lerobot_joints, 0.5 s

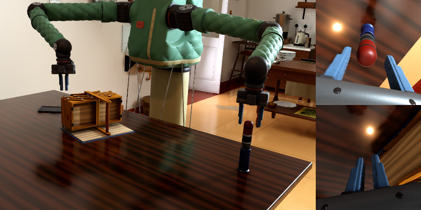R joints 89 36 -107 108 -101 61 -142, 741 -42 171, 13 18 -97, -60 79 7, 14. L joints 66 83 -76 70 90 -79 2, 651 925 202, 0 0 -100, -26 97 0, 59. Torso joints 751. Camera 1955 1449 631, -78 -57 -27, -60 80 5
{"right_j1.pos": 89.0, "right_j2.pos": 35.9, "right_j3.pos": -106.7, "right_j4.pos": 107.9, "right_j5.pos": -101.4, "right_j6.pos": 61.2, "right_j7.pos": -142.1, "right_grip.pos": 13, "left_j1.pos": 66.2, "left_j2.pos": 82.7, "left_j3.pos": -76.1, "left_j4.pos": 70.2, "left_j5.pos": 90.5, "left_j6.pos": -79.2, "left_j7.pos": 2.2, "left_grip.pos": 54, "t1.pos": 751.2}

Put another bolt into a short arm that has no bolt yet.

{"right_j1.pos": 88.2, "right_j2.pos": 35.3, "right_j3.pos": -111.0, "right_j4.pos": 102.5, "right_j5.pos": -82.4, "right_j6.pos": 78.8, "right_j7.pos": -153.3, "right_grip.pos": 19, "left_j1.pos": 66.0, "left_j2.pos": 82.7, "left_j3.pos": -76.2, "left_j4.pos": 70.2, "left_j5.pos": 90.5, "left_j6.pos": -78.9, "left_j7.pos": 2.2, "left_grip.pos": 54, "t1.pos": 755.0}
